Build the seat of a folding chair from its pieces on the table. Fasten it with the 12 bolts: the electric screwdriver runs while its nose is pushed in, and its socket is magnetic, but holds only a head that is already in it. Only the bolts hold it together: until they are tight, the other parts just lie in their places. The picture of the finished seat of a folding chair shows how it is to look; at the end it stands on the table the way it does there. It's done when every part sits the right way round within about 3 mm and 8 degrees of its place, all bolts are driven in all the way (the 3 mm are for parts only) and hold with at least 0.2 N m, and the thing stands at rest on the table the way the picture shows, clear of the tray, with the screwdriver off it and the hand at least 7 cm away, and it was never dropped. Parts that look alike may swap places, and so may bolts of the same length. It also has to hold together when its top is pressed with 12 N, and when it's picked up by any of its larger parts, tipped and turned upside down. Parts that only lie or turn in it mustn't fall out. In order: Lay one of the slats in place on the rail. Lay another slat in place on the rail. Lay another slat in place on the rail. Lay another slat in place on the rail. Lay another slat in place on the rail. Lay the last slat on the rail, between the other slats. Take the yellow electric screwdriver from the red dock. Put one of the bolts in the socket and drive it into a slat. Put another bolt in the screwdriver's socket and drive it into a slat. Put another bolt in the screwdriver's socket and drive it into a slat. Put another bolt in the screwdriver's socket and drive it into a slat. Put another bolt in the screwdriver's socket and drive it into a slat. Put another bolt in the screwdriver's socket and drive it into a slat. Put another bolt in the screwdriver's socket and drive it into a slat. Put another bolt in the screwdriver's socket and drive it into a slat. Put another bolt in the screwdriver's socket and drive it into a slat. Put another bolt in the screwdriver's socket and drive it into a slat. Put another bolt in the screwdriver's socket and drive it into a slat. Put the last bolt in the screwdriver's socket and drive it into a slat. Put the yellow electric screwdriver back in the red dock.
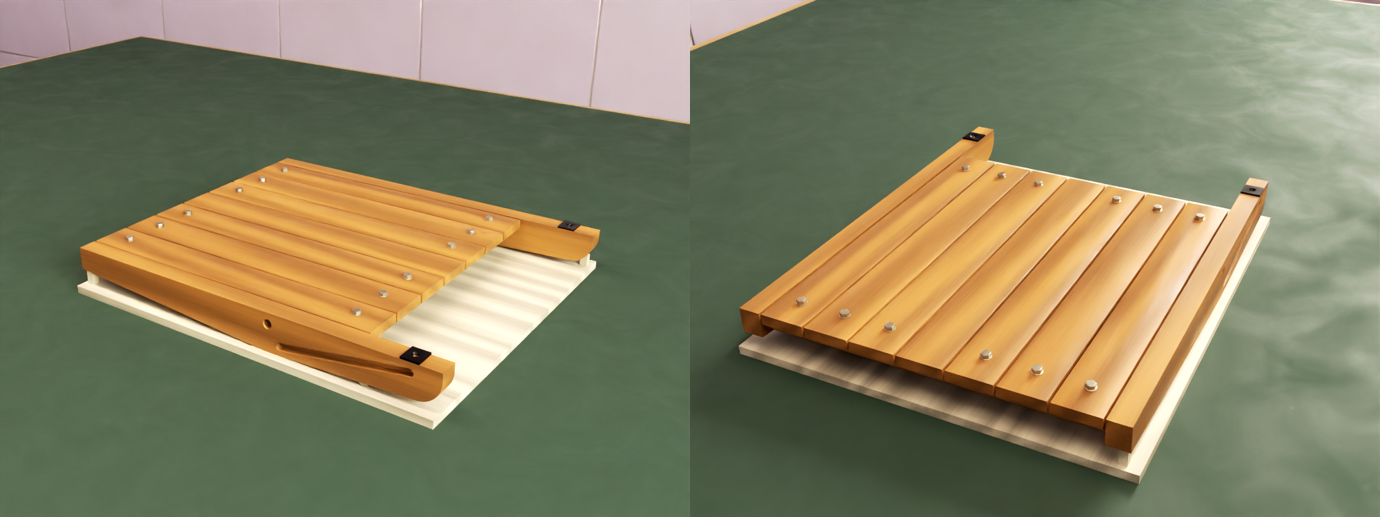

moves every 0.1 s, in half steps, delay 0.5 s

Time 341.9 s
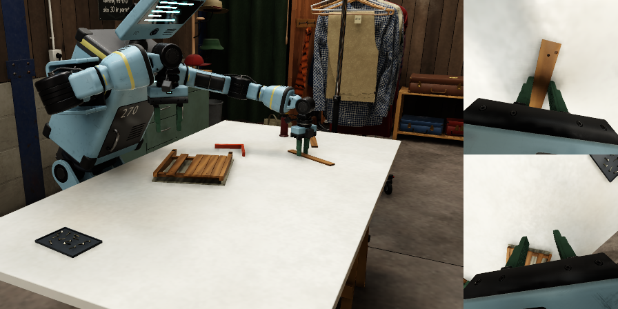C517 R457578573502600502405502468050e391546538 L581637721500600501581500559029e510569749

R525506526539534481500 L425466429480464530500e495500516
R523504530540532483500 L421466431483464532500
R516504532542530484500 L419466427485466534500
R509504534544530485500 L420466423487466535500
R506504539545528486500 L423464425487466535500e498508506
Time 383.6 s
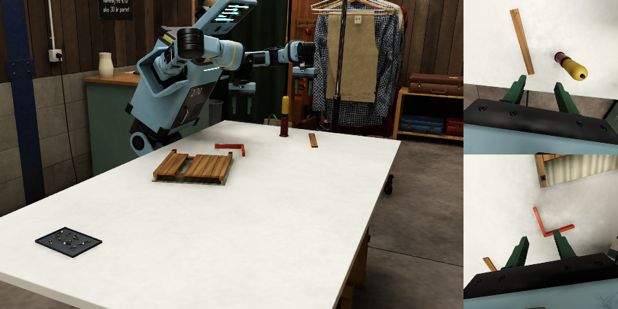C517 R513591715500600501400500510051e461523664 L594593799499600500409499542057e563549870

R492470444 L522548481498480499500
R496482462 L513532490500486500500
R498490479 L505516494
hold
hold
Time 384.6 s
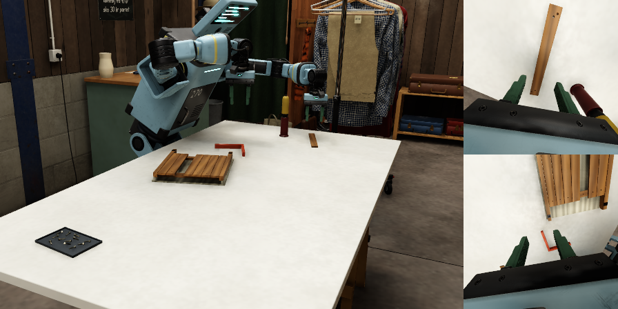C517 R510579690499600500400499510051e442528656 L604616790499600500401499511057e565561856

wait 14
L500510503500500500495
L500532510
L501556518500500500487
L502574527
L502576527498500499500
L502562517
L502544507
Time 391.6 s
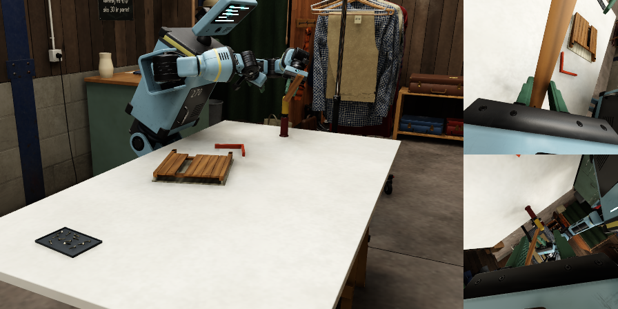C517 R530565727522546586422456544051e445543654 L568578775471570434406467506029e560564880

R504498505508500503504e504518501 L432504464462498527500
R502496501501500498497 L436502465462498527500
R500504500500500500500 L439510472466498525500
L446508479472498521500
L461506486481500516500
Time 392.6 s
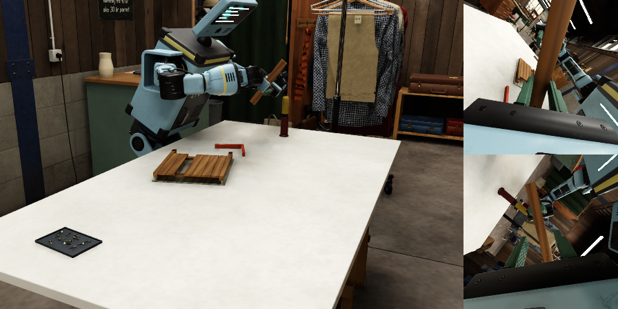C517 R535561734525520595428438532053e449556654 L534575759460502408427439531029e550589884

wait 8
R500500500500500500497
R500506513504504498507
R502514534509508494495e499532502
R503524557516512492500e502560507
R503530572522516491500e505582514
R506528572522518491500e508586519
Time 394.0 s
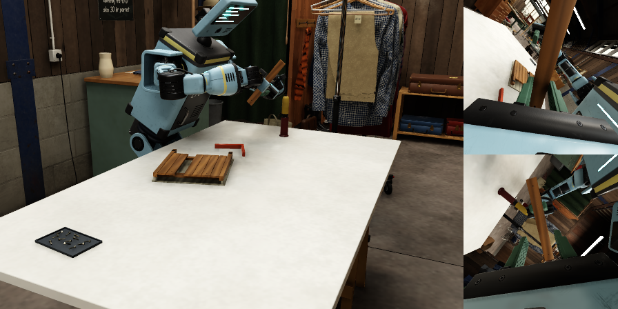C517 R535561734525520595428438532052e449556654 L534575759460500408428439532029e549591884

R507522560518516493500e513578522
R508512546511510496500
R508504533505504496503e519528514
R507500520501500498500
R506500512500500500495e511510508
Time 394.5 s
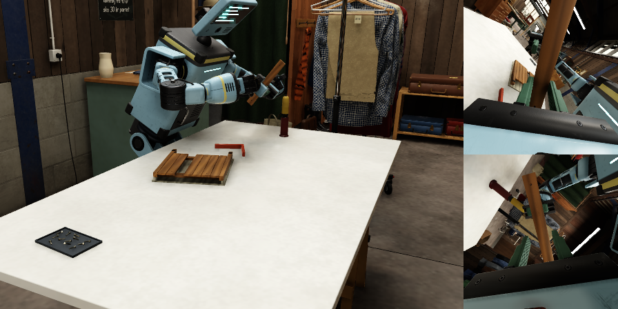C517 R535567748535506593428438531044e451572657 L534575759460500408428439532029e549591884

R504498505
R500500503
hold
hold
hold
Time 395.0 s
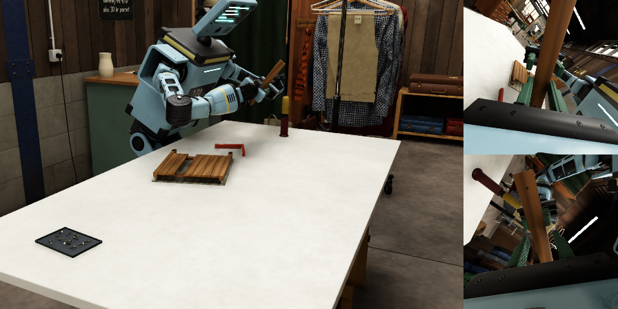C517 R538569757541499591428439532047e455580660 L534575759460500408428439532029e549591884

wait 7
R502500501e502508504
hold
R502500501
hold
R500500500500500500493
hold
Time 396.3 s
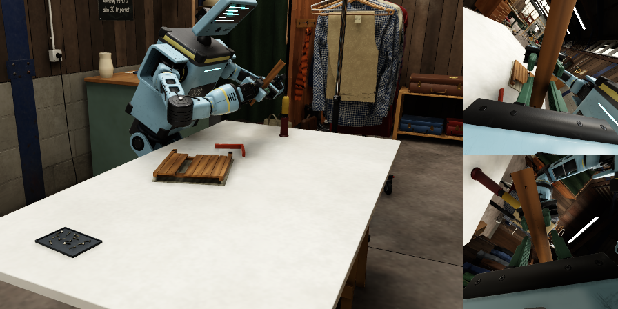C517 R538569758541499591428439532042e455581661 L533575759460500408428439532029e549591884

R500500500500500500493
hold
R499500502500498500493
hold
R499500502500500500500
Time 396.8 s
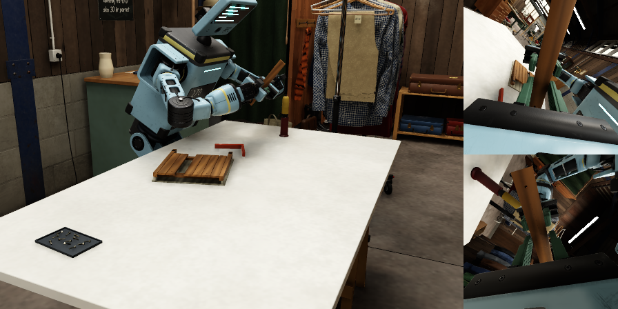C517 R538569758541499591428439532030e455581661 L533575759460500408428439532029e549591884

hold
hold
hold
hold
hold
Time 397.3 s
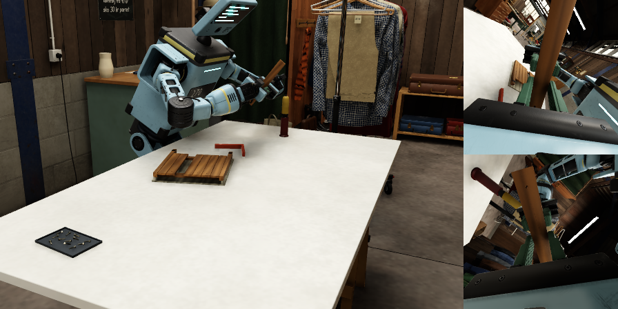C517 R538569758541499591428439532030e455581661 L533575759460500408428439532029e549591884

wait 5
L501500498500500500517
hold
hold
hold
L501500506
L508500523
L519500544
L529502564501500498500
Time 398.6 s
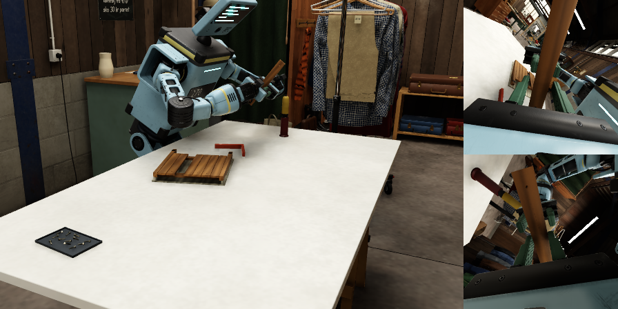C517 R538569758541499591428439532030e455581661 L534575758460500408428439532046e549591884

R498502496500500503500 L534504575505500494500
R489508484498500513500 L527504560512502481500
R477516470495500524500 L517504540519504472504
R462526447491502538500 L511506526526504465500
R451534431490504550500 L509508522529506462500
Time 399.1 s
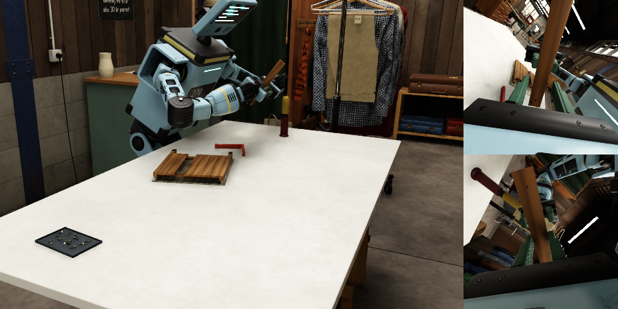C517 R538569758541499591428439532030e455581661 L537575767460501408427439531046e545590892

R448536426488508553500 L507506520530508460500
R448536426488510553500 L509506522530510460500
R449536427488512553500 L510504523529512462500
R448536429488514553500e438454493 L510506523530512463500
R447536433486518552500 L509506522530514463500e525464476
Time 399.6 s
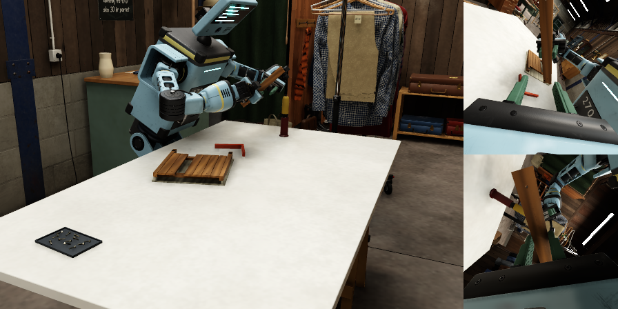C517 R531574747541515590448423537030e444571655 L542577779461528412414455524050e545577900

R447532433485520551500 L508506523529518464500
R446532432486522549500 L509504524526522465500
R443534430486524549500 L510506523527524468500
R443530430484528545500 L509502522524528468500
R443528430482530544500 L507502520521530468504
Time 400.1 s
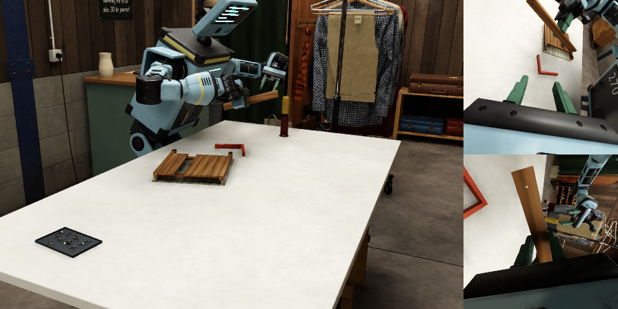C517 R515585726537548580501414551030e425558652 L545578785470567432405484526050e551567896

R441528431482532544500 L506504522518534469500
R441532431482534541500 L507502520517538470500
R443532433481536538500 L507502520516540472497
R443532433480536537500 L507502518514542475500
R445528434479538534500 L507500518512546477500
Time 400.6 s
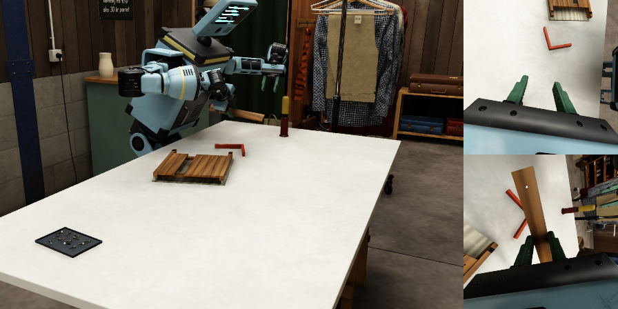C517 R500593707529573562549433555030e410554655 L547579791480587455413505548054e556561888

R443526435478540533500 L507498518511550478500
R439528435477540530500 L505498516509552482500
R437530433475542526500 L504500515506556482500e503490492
R440528433474544525500 L503500512505558484500
R443526433473544522500 L503498512502560484505
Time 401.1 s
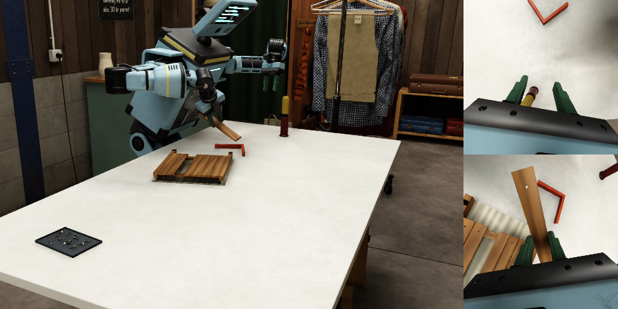C517 R486601690519589542582462543030e398552659 L549580796488595472438515577051e559558883

R445528434473542520500 L504498511501562486500
R447532441475538516500e474498515 L503500510500564487500
R463536463483526510500 L503500510498566489500e498490506
R482534481489514504500e494500505 L503500510498566489500e497484510
R492526494 L506498509500566490500
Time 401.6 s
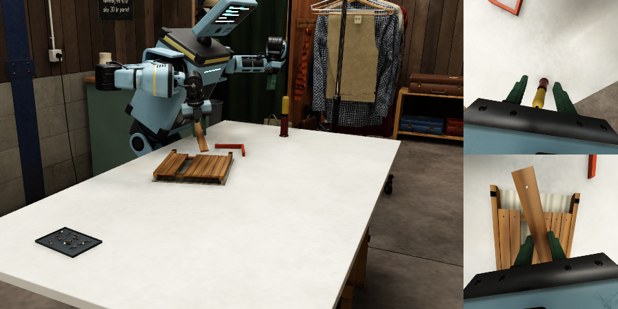C517 R468609670506599512600493506030e388550664 L550579801493598483495517598056e560556881

R498514499 L506494509498566489500
R502508501 L501500508500568490503e495488506
Re501500498 L500502510500568490500e494480511
L503500510500566490500
L503502510500566490496
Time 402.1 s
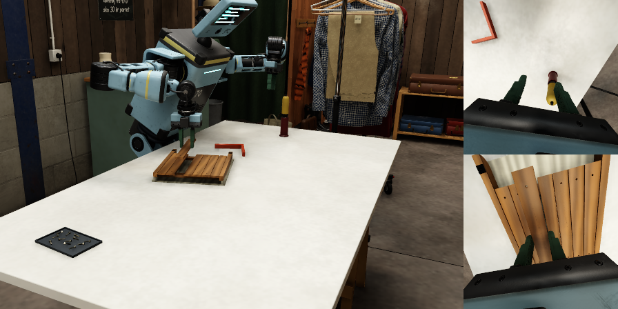C517 R461617663500600499599500489030e385550666 L551579803494599487555515582056e560554882

L504494508499566492500e498488506
L506500509500566493500e496482509
L506498509500566493500
L504500508500568493500
R500502500 L503502510500568493500e498500503
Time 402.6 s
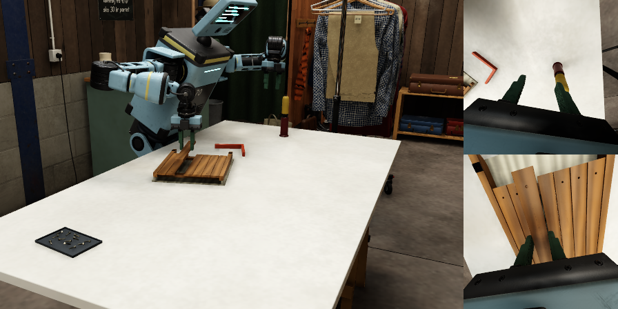C517 R461618663500600499599500489030e385550666 L552579805496599489592508539057e559553883

L504500511500566493500e494484511
L504500511500566493500
L504500511502568494504
L504498511502568494500e499496504
L506498509502566494500e494480511
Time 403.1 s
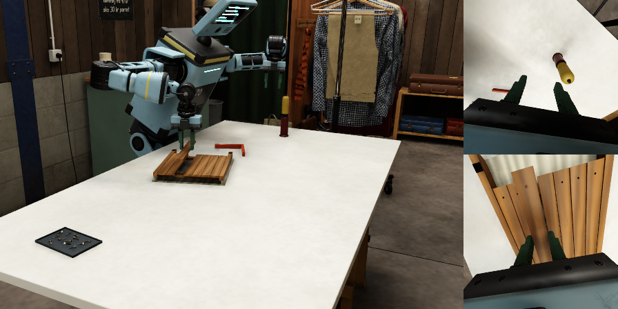C517 R461618663500600500599500489030e385549666 L553579808497600492597502478055e559551884

Re500498500 L503496510501566496500
L503496510501568496500e495494506
Re500506500 L502504511502568497500
L506496509501566496500e497486508
Re499510502 L504504511504566498503e496484509
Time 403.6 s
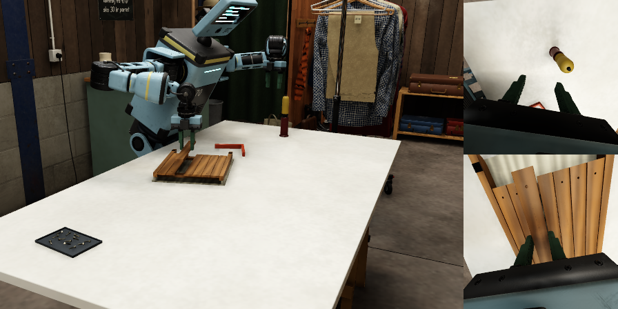C517 R461618663500600500599500489030e385550666 L554579811498600496565498424059e558548886

L504492511502566497500
L503498510502560497500
L502504507503548500496
L500500503501534498500e499494502
L500500500501520498500
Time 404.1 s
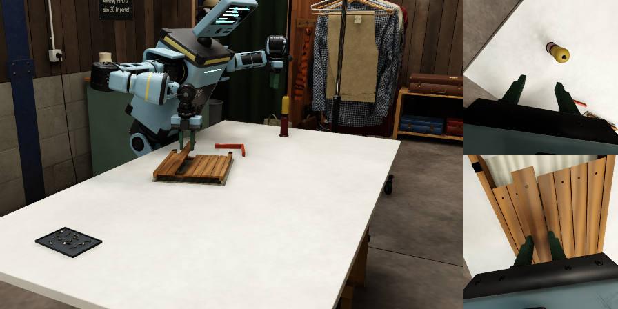C517 R461618663500600500599500489030e385551666 L556578813500600498508498400059e557547888

L500498500500508500500
L500498500500502500500
hold
hold
hold
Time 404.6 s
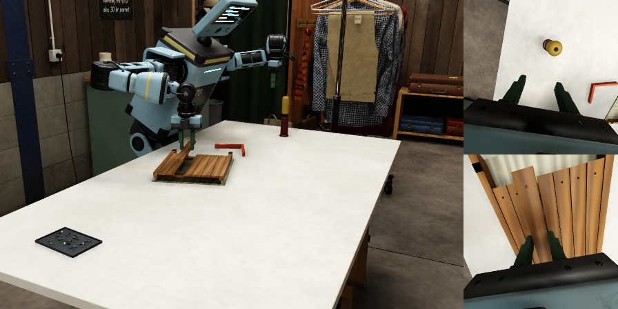C517 R461618663500600500599500489030e385550666 L556578815501600500468500405058e556546888

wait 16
R500506500
R498526499
R500544497
R501548498
R501540498
R501528498
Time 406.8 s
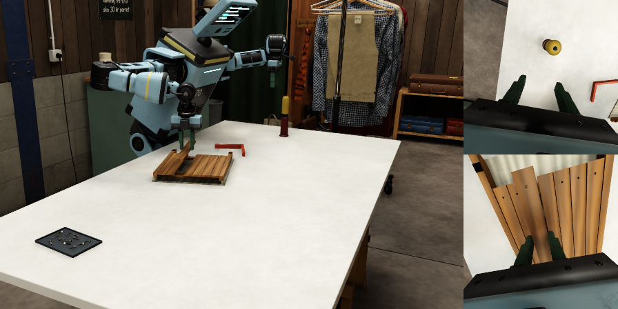C517 R461619663500600499599500489030e385550666 L556578815501600500467500405058e556546888

R500516500
R500510500
hold
hold
hold
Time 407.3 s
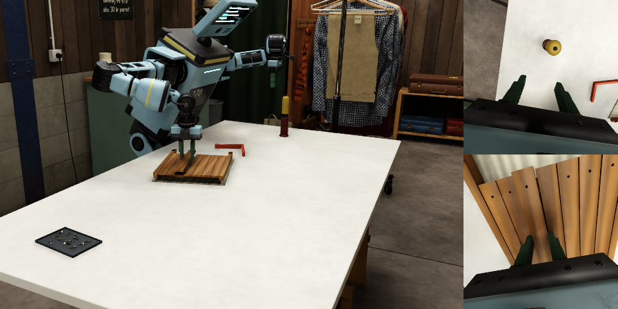C517 R461630662500600500599500489030e387550664 L556578815501600500467500405058e556546888

hold
hold
hold
hold
R500502500500502500500
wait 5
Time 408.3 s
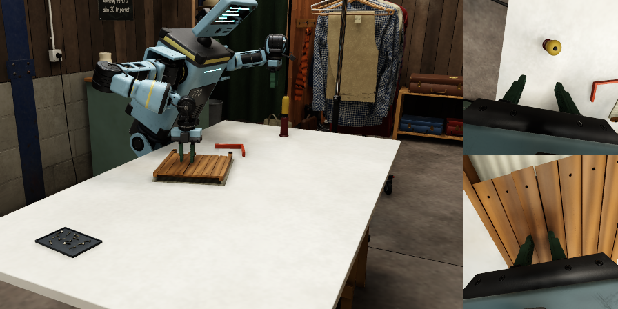C517 R461631662500600500599500489030e388550664 L556578815501600500467500405058e556546888

hold
R500502500500500500514
R500502500500500500506
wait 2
R500496500
R500486500
R501468498500500500505
R500450500
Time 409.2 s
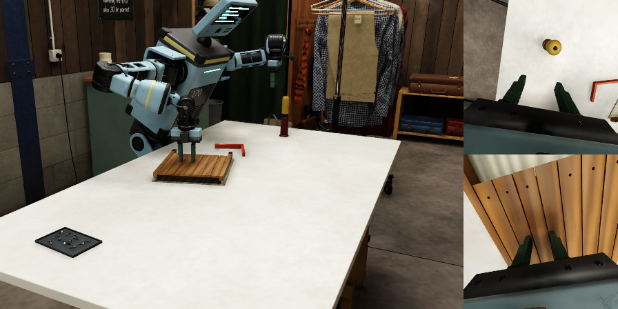C517 R461631662500600500599500489036e388550664 L556578815501600500467500405058e556546888

R499438502500500500511
R499434502
R499440502500500500503
R499458502
R500478500
hold
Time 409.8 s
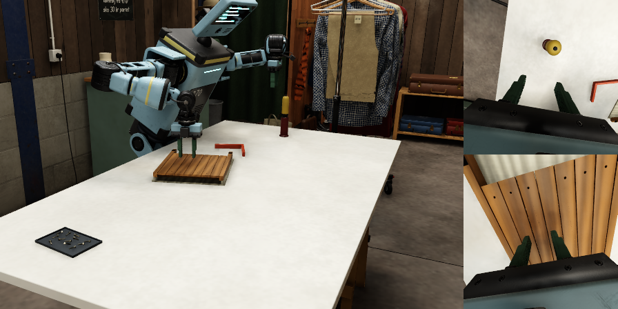C517 R461622662500600500599499489047e385549666 L556578815501600500467500405058e556546888

hold
hold
hold
hold
hold
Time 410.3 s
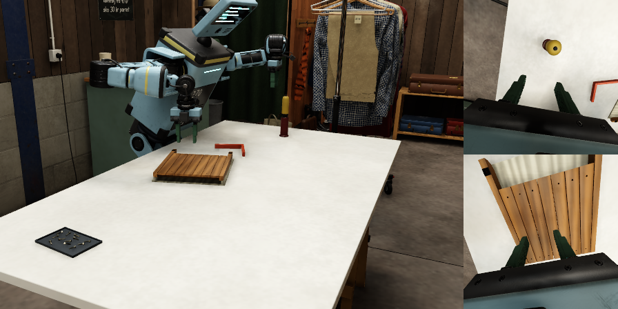C517 R461611663500600499599499489050e384548667 L556578815501600500467500405058e556546888

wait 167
R503498502 L505502496500500500503
R515488506500496500500 L522506487
R533478509500490500500 L541508475500500500495e510500480
R556466515500486500500e555516466 L555512466
R574458518500482500500 L560512460
R579456524500480500500 L546512469
R578454529500480500500 L528504483
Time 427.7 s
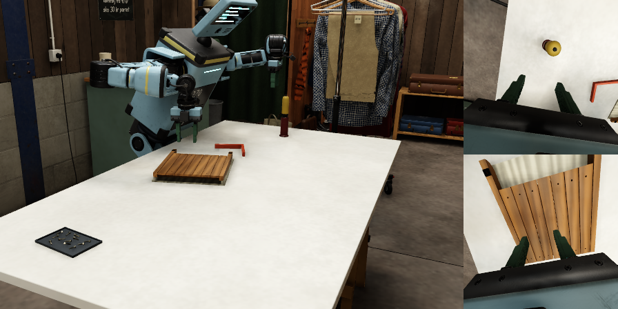C517 R462610663501600500599499490050e385549666 L558578813501600500467500405061e557546887

R573454532500480500500 L512502494
R571454535500482500500e592496477
R571454543500482500500
R570452547500480500500
R567454550500480500500
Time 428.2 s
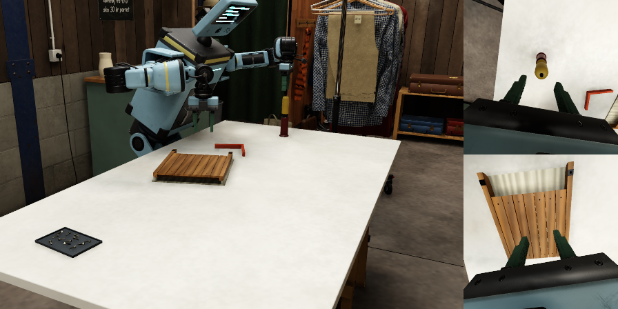C517 R481599669500600500600500506050e405552656 L570581806500600500467500405056e561547879

R563454552500480500500e592482501
R555460546500482500500
R544468535500486500500
R529482524502492501500
R521486516501494498500
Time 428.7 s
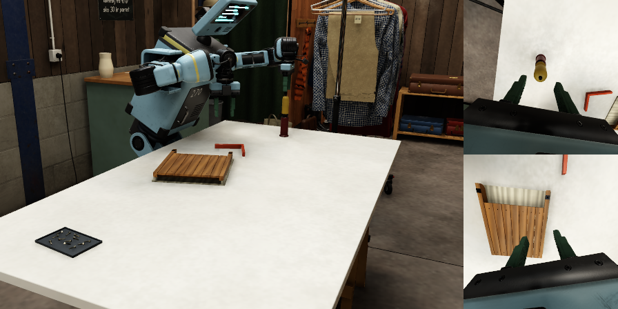C517 R500586681500600500597500524050e431551652 L571581805501600500467500405056e561547879

hold
hold
R500500500
hold
hold
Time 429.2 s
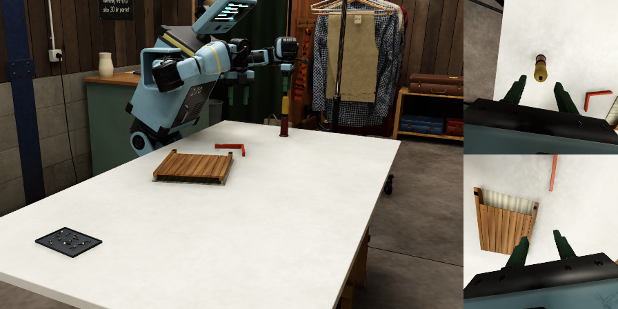C517 R511578690500600500593500536050e446548654 L571581805501600500467500405056e560546879

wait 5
L500506500
L498526499
L498546499
L500560500
L500564500
L499560502
L499554502
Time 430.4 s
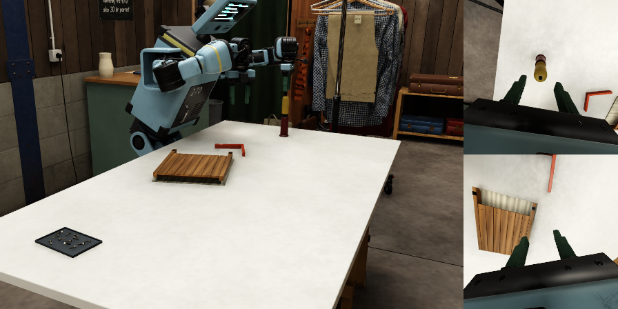C517 R511578690501600500593499536050e447548654 L570583805501600500467500405056e560547879

L499548502
L499542502
L498530499
L500518497e499500502
hold
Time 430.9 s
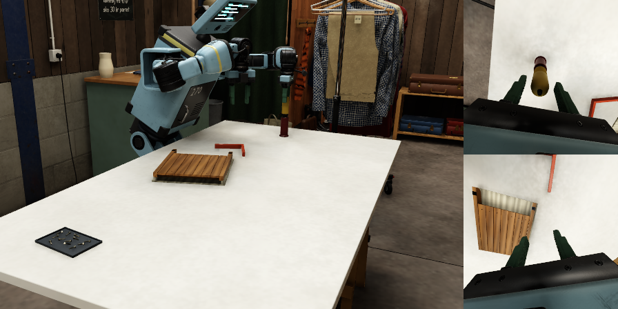C517 R511578690501600500593500536050e447548654 L570598805501600500467500405056e560555881

hold
hold
L500500500499500502460
L500500500499500502460
L500500500500500500460
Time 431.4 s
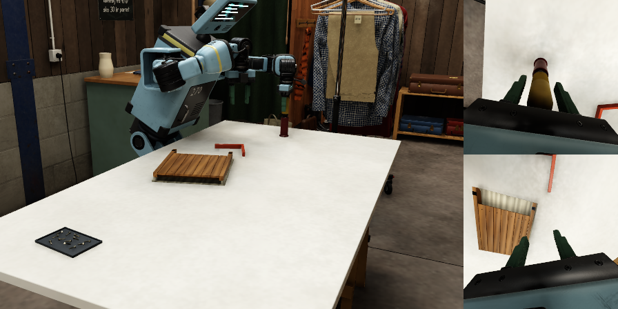C517 R511578690501600500593499536050e447547654 L570606805501600500467500405056e559557881

L498500499500502500490
L500500497500502500490
L500500497500500500490
hold
hold
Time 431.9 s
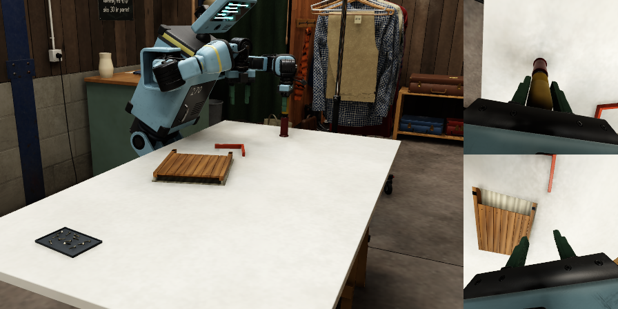C517 R511578690501600500593500536050e447547654 L570606806500600500468500405034e559557882

hold
hold
hold
hold
hold
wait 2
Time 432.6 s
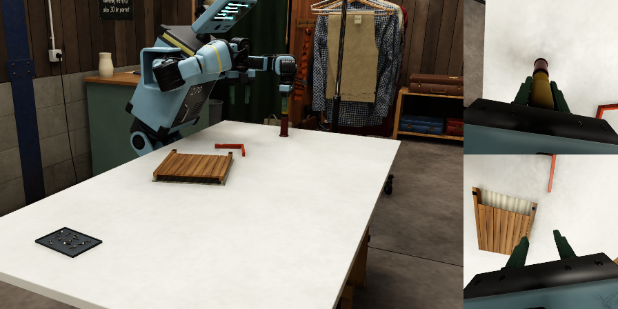C517 R511578690501600500593500536050e447547654 L570606805500600500467501406034e559557881

L500494497
L500478497
L501456498
L503438500
L500428500
L500424500
L500426500
L500432500
L501442498e501468496
L500456500
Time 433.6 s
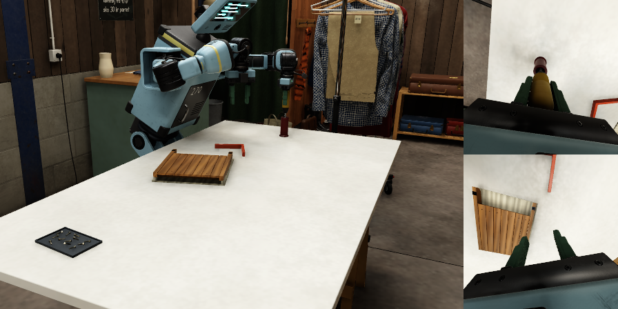C517 R511578690500600500593500536050e446547654 L570592805500600500467500406034e560552881

L499470502e499476502
L500486500
L500494500
hold
hold
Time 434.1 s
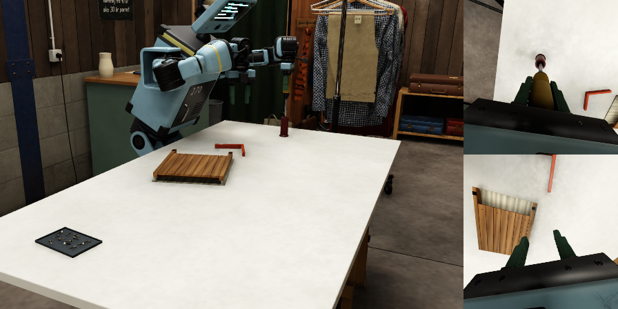C517 R511578690501600500593499536050e446547654 L570577805500600500467500406034e560544879

hold
hold
hold
hold
hold
hold
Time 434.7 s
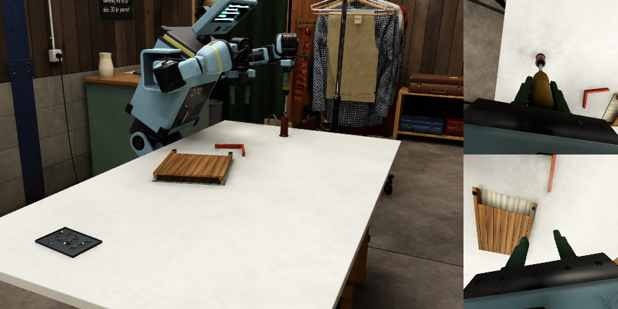C517 R511578690500600500593500536050e447548654 L570576805500600500467500406034e560543879

hold
B500498500
B499496500
B498494500
B497492500
B497489499
B497487499
B496485499
B495483500
B495480499
